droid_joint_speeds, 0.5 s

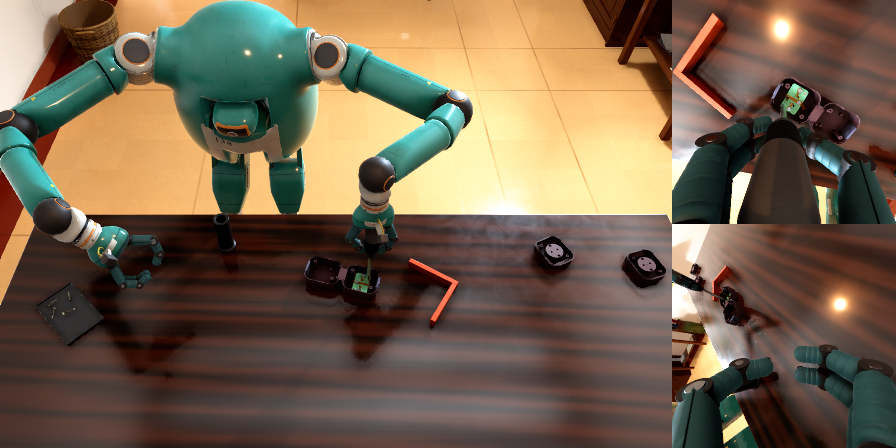R joints 78 69 -53 91 -62 62 -96, 551 -146 912, 5 69 -72, 60 -60 -53, 20, tips 0 -19 129, 12 18 131, -12 18 131. L joints 70 79 -41 107 -92 96 -35, 473 329 900, 0 1 -100, 19 -98 -1, 25, tips 0 22 145, 12 -20 146, -12 -20 146. Torso joints 423. Base. Camera 1258 241 1935, -64 1 -77, 0 100 1

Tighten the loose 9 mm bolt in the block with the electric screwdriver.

[0.00, 0.00, 0.00, 0.00, 0.00, 0.00, 0.00, 0.84, 0.000, 0.000, 0.000, 0.000, 0.000, 0.000, 0.000, 0.000, 0.000, 0.00, 0.00, 0.00, 0.00, 0.00, 0.00, 0.00, 0.92, 0.000, 0.000, 0.000, 0.000, 0.000, 0.000, 0.000, 0.000, 0.000, 0.000, 0.000, 0.000, 0.000]
